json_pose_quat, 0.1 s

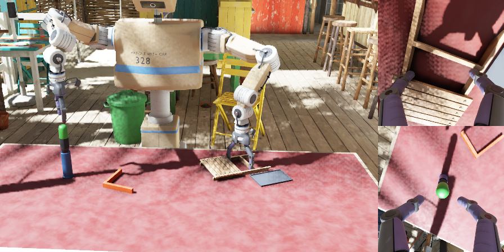R 467 -333 270, -5 -2 -100, 87 49 -5, 64, tips 0 -41 146, 0 40 147. L 345 385 24, 0 0 -100, 69 73 0, 106, tips 0 63 146, 0 -60 147. Base. Camera 1935 236 828, -93 -4 -37, -5 100 0
{"right": {"position": [0.467, -0.333, 0.270], "rotation": [0.016, -0.504, -0.863, 0.019], "gripper": 0.064, "thumb": [0.000, -0.041, 0.146], "index": [0.000, 0.040, 0.147]}, "left": {"position": [0.345, 0.385, 0.024], "rotation": [0.000, 0.370, 0.929, -0.002], "gripper": 0.106, "thumb": [0.000, 0.063, 0.146], "index": [0.000, -0.060, 0.147]}, "base": [0.000, 0.000, 0.000]}

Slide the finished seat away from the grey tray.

{"right": {"rotation": [0.017, -0.504, -0.863, 0.019], "index": [0.000, 0.041, 0.146]}, "left": {"position": [0.338, 0.377, 0.023], "rotation": [0.000, 0.371, 0.928, -0.003], "gripper": 0.124, "thumb": [0.000, 0.069, 0.145], "index": [0.000, -0.072, 0.144]}}
